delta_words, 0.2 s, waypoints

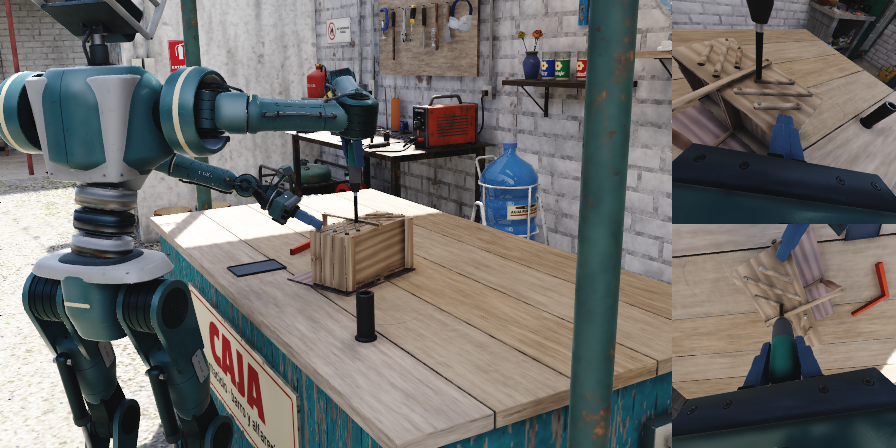R 40 278 1781, 14 99 9, -56 1 83, 32. L -61 431 1747, 86 47 -19, -22 1 -98, 0. Base. Camera 599, -1 24 97, 100 3 0

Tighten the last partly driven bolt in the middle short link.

R up 20 away 1 tipaway 0 close 32 L right 1 cw 1 B500500500
